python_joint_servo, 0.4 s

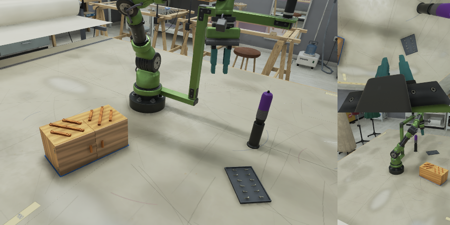R joints -4 35 99 88 -79 111 -143, 154 370 1076, 11 13 -99, -46 88 6, 26. Camera 879 607 1348, -75 -42 -51, -52 85 6
arm.servo_j([-0.077, 0.615, 1.731, 1.540, -1.375, 1.933, -2.495])
arm.gripper.move(0.026)

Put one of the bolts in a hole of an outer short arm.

arm.servo_j([-0.069, 0.575, 1.662, 1.548, -1.252, 1.904, -2.112])
